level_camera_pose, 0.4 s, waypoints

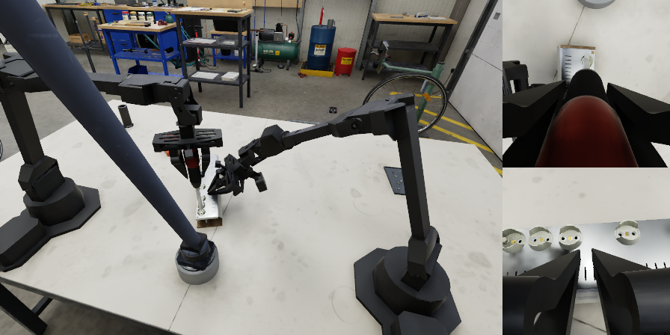R -115 519 565, -70 71 -9, -13 0 99, 9. L -136 388 488, 2 100 -1, -99 2 -14, 34. Camera 571, 0 60 80, 100 -1 0
R471630391430571491487500599009 L466597372502600499401502486034

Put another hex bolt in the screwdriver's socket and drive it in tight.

L466595372502600499401501486024
